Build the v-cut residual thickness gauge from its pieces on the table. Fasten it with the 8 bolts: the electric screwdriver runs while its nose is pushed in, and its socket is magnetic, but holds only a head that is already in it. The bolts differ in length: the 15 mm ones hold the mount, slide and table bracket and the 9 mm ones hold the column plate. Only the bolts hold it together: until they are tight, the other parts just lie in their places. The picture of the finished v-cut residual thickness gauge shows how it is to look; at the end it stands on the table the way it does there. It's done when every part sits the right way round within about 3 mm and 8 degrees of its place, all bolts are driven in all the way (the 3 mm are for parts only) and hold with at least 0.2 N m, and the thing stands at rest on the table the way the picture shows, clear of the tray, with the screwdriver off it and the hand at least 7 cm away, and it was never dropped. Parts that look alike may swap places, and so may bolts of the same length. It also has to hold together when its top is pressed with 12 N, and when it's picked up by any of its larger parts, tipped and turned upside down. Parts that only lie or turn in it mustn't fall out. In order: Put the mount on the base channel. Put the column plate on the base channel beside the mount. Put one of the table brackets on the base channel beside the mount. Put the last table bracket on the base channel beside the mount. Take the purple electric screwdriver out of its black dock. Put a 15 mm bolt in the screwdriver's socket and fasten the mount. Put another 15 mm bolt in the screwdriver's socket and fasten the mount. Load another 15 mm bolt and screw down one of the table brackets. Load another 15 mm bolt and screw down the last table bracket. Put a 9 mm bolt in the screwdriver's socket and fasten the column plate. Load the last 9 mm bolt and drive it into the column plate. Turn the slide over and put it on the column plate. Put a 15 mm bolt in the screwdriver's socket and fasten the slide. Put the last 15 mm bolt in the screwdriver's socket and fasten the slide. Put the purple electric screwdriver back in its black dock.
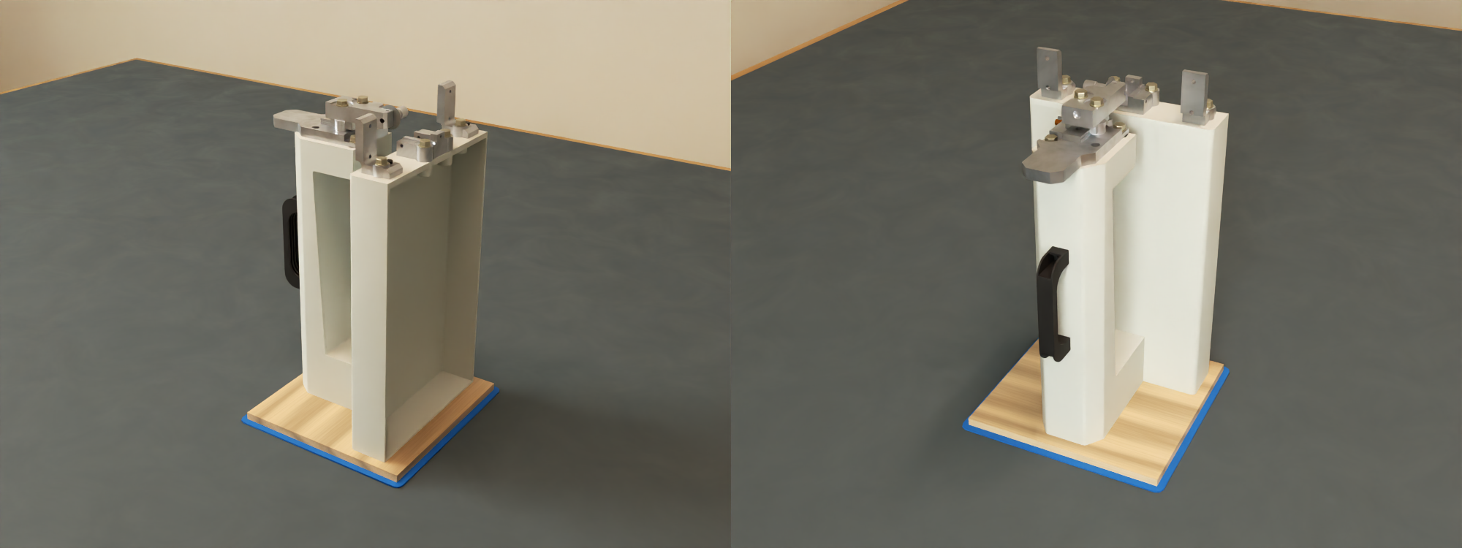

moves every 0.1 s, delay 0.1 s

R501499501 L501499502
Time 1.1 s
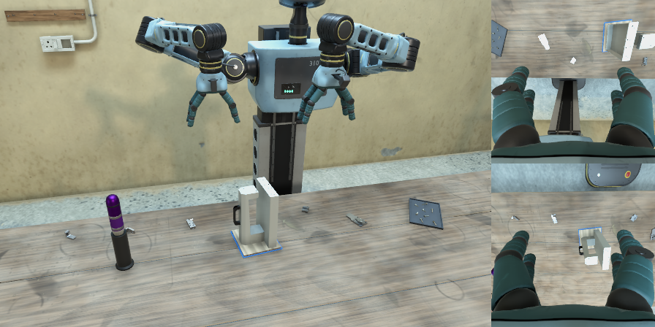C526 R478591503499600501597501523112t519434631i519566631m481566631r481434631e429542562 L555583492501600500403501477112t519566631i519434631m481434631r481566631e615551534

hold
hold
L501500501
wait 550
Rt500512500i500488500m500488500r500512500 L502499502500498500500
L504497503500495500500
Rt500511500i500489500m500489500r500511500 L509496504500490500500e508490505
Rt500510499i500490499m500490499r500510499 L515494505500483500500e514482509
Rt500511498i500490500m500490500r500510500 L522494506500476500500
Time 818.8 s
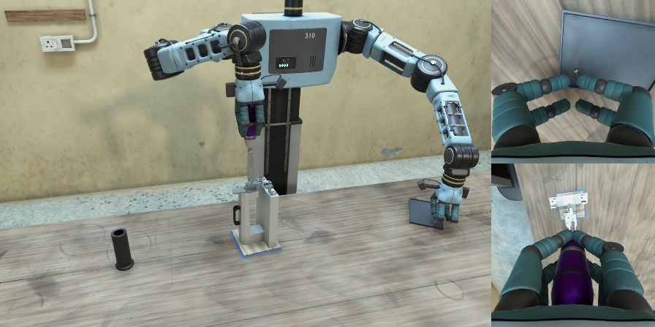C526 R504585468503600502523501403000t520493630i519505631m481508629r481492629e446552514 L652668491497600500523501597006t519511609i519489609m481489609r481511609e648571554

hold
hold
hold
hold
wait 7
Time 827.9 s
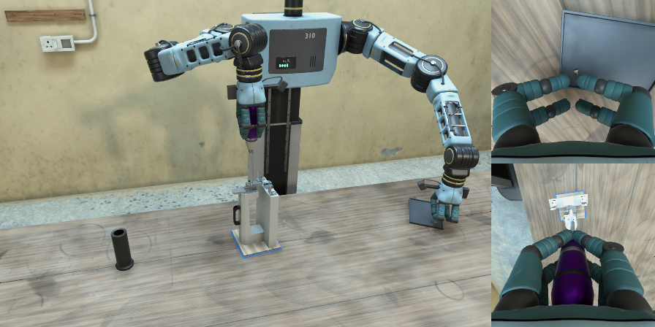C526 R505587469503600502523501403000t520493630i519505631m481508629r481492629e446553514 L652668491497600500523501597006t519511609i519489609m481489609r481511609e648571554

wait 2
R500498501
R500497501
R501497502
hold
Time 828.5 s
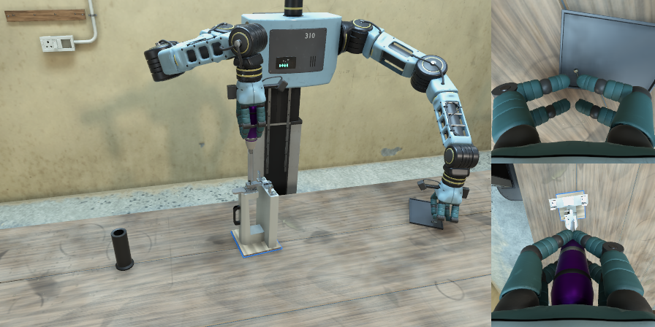C526 R505586469503600502523501403000t520493630i519505631m481508629r481492629e446553514 L652668491497600500523501597006t519511609i519489609m481489609r481511609e648571554

hold
hold
hold
hold
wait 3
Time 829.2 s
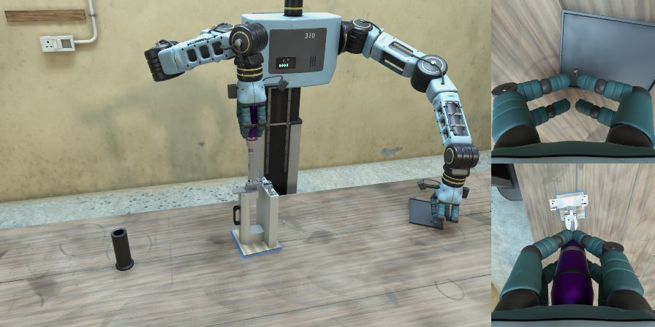C526 R505586469503600502523501403000t520493630i519505631m481508629r481492629e446553514 L652668491497600500523501597006t519511609i519489609m481489609r481511609e648571554

hold
hold
hold
hold
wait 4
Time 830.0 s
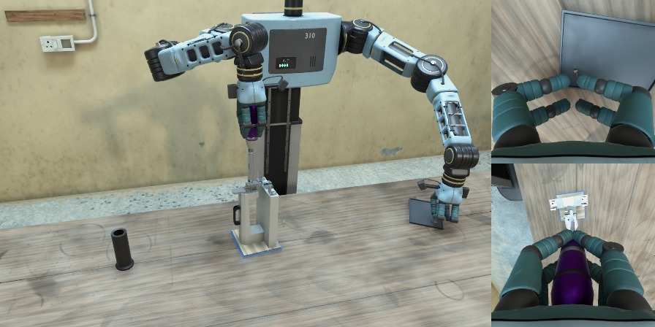C526 R505586469503600502523501403000t520493630i519505631m481508629r481492629e446553514 L652668491497600500523501597006t519511609i519489609m481489609r481511609e648571554

hold
hold
hold
hold
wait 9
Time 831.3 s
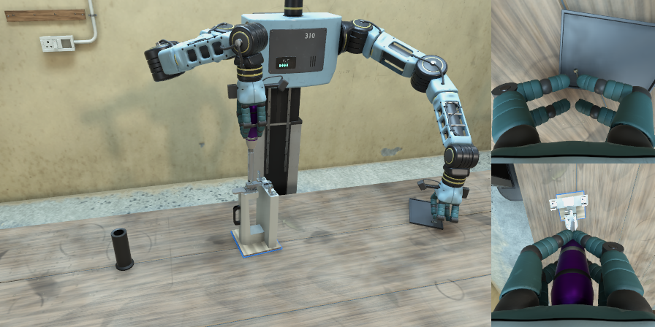C526 R505586469503600502523501403000t520493630i519505631m481508629r481492629e446553514 L652668491497600500523501597006t519511609i519489609m481489609r481511609e648571554

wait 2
R500499501
R500501501
R500502501
R499503501
R499503502
R500504502
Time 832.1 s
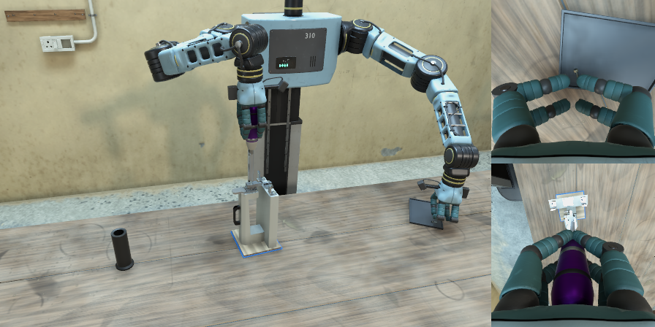C526 R505587469503600502523501403000t520493630i519505631m481508629r481492629e446553514 L652668491497600500523501597006t519511609i519489609m481489609r481511609e648571554

R500503502
R500502501
hold
hold
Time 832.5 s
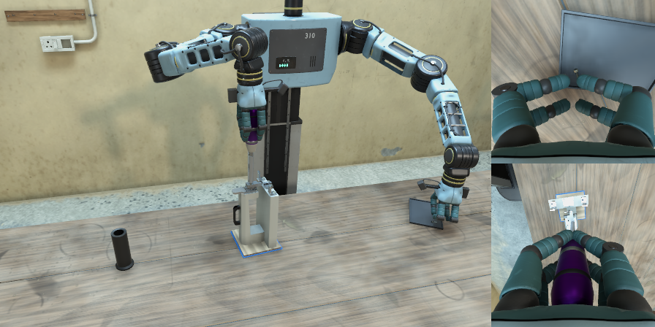C526 R505589469503600502523501403000t520493630i519505631m481508629r481492629e446553514 L652668491497600500523501597006t519511609i519489609m481489609r481511609e648571554

R500499502
hold
hold
hold
hold
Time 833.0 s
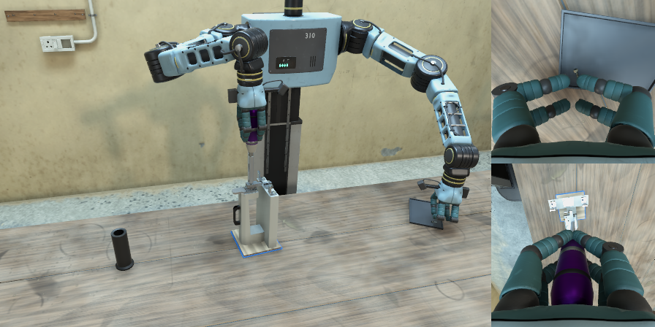C526 R505589469503600502523501403000t520493630i519505631m481508629r481492629e446554514 L652668491497600500523501597006t519511609i519489609m481489609r481511609e648571554

R500500501
R500502501
R500503501
hold
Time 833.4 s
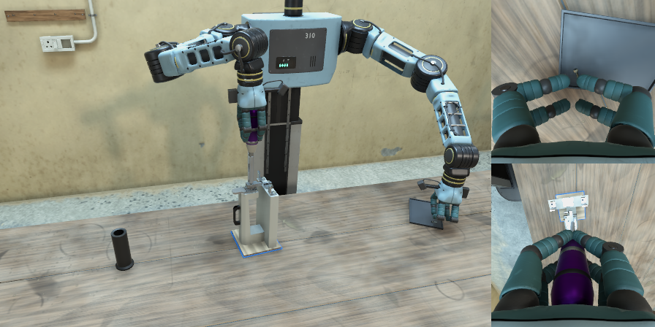C526 R505589469503600502523501403000t520493630i519505631m481507629r481492629e446554514 L652668491497600499523501597006t519511609i519489609m481489609r481511609e648571554

R499503501
R499503501
hold
hold
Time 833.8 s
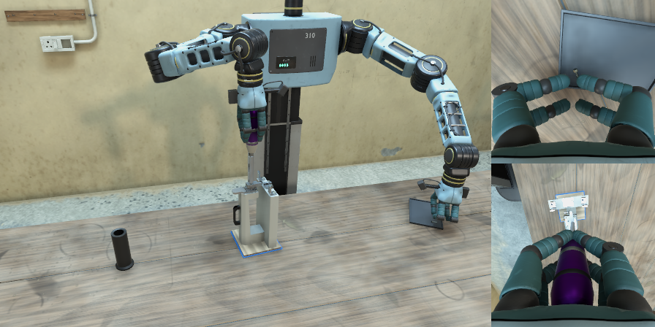C526 R505589469503600502523501403000t520493630i519505631m481507629r481492629e446554514 L652668491497600499523501597006t519511609i519489609m481489609r481511609e647571554

hold
hold
hold
R499502500
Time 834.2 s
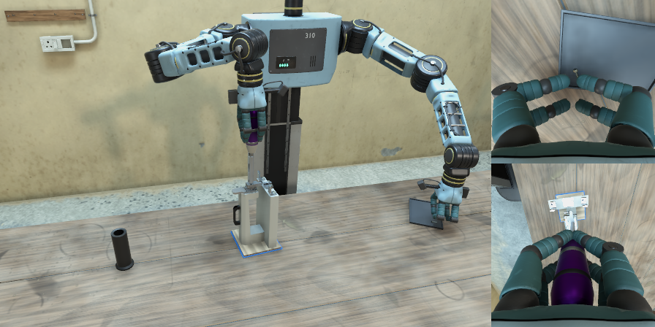C526 R505590469503600502523501403000t520493630i519505631m481507629r481492629e446554514 L652668491497600499523501597006t519511609i519489609m481489609r481511609e647571554

hold
R499503501
hold
hold
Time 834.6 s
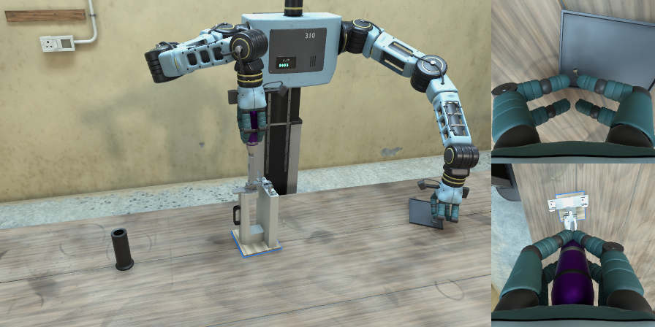C526 R505590469503600502523501403000t520493630i519505631m481507629r481492629e446554514 L652668491497600499523501597006t519511609i519489609m481489609r481511609e647571554

hold
hold
R500503501
hold
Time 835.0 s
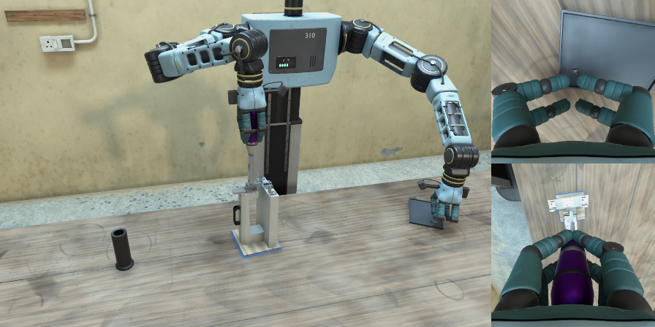C526 R505590469503600502523501403000t520493630i519505631m481507629r481492629e446554514 L652668491497600499523501597006t519511609i519489609m481489609r481511609e647571554

hold
hold
R499503500
hold
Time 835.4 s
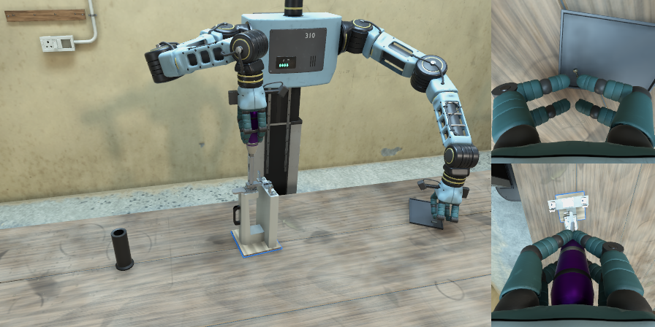C526 R505590469503600502523501403000t520493630i519505631m481507629r481492629e446554514 L652668491497600499523501597006t519511609i519489609m481489609r481511609e647571554

R499503501
hold
hold
R499503501
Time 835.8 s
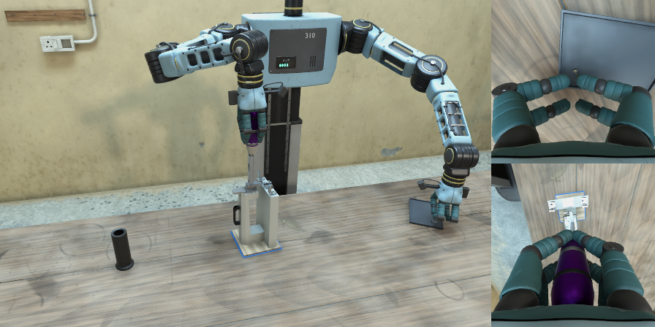C526 R505590469503600502523501403000t520493630i519505631m481507629r481492629e446554514 L652668491497600499523501597006t519511609i519489609m481489609r481511609e647571554

hold
hold
R499503501
hold
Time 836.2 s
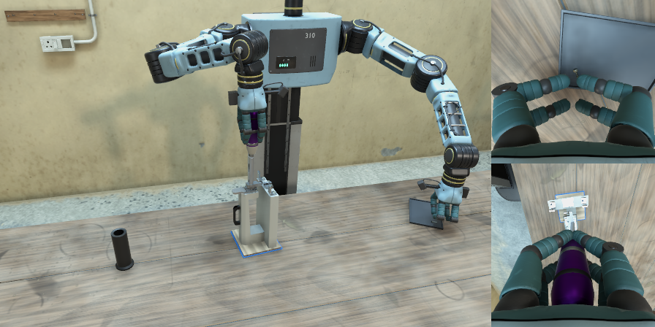C526 R505590469503600502523501403000t520493630i519505631m481507629r481492629e446554514 L652668491497600499523501597006t519511609i519489609m481489609r481511609e647571554

hold
hold
R499503500
hold
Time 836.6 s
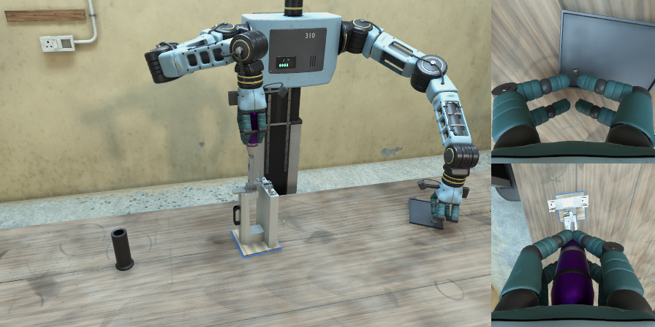C526 R505590469503600502523501403000t520493630i519505631m481507629r481492629e446554514 L652668491497600499523501597006t519511609i519489609m481489609r481511609e647571554

hold
hold
R500503502
hold
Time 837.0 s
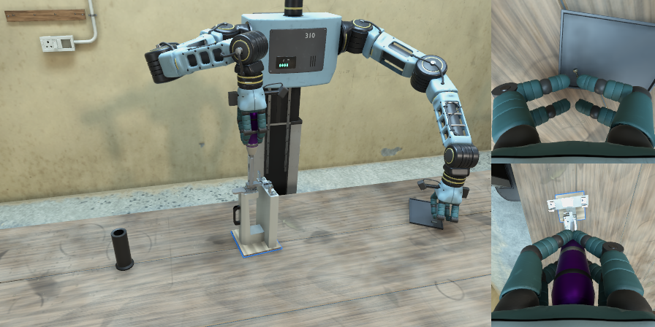C526 R505591469503600502523501403000t520493630i519505631m481507629r481492629e446554514 L652668491497600499523501597006t519511609i519489609m481489609r481511609e647571554

hold
R499504501
hold
hold
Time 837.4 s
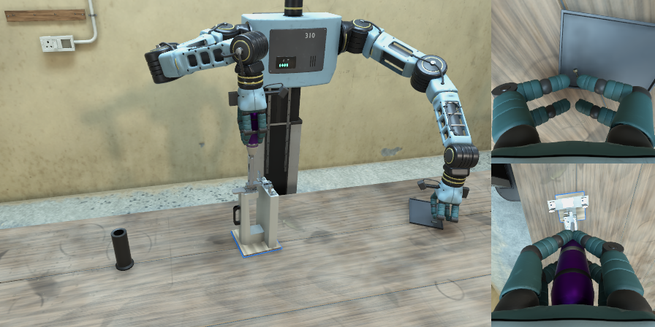C526 R505591469503600502523501403000t520493630i519505631m481507629r481492629e446554514 L652668491497600499523501597006t519511609i519489609m481489609r481511609e647571554

hold
hold
hold
hold
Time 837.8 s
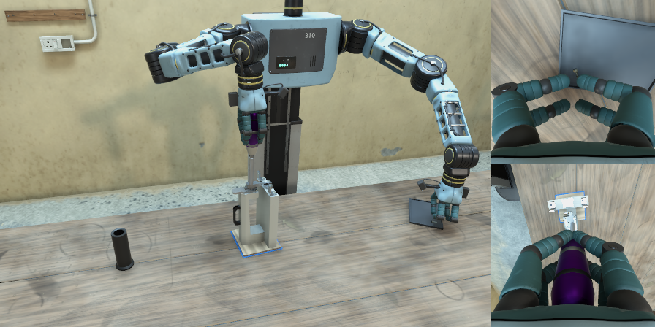C526 R505591469503600502523501403000t520493630i519505631m481507629r481492629e446554514 L652668491497600499523501597006t519511609i519489609m481489609r481511609e647571554

hold
hold
hold
hold
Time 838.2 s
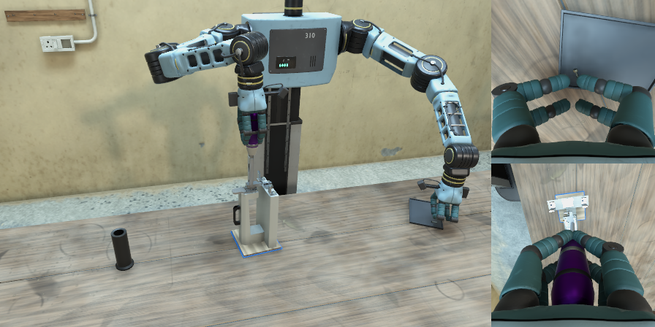C526 R505591469503600502523501403000t520493630i519505631m481507629r481492629e446554514 L652668491497600499523501597006t519511609i519489609m481489609r481511609e647571554

hold
hold
hold
hold
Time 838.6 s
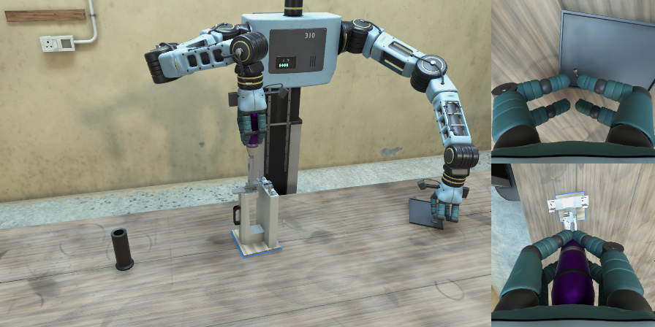C526 R505591469503600502523501403000t520493630i519505631m481508629r481492629e446554514 L652668491497600499523501597006t519511609i519489609m481489609r481511609e647571554

hold
hold
hold
hold
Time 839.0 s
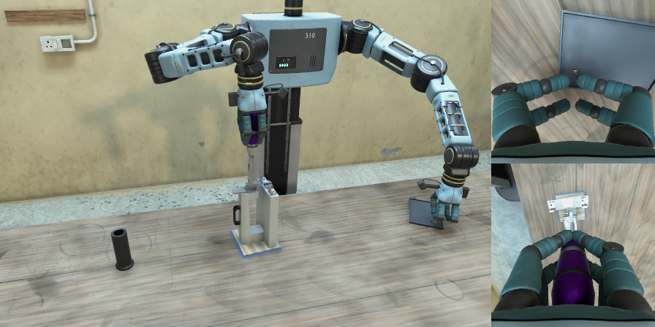C526 R505591469503600502523501403000t520493630i519505631m481508629r481492629e446554514 L652668491497600499523501597006t519511609i519489609m481489609r481511609e647571554

hold
hold
hold
hold
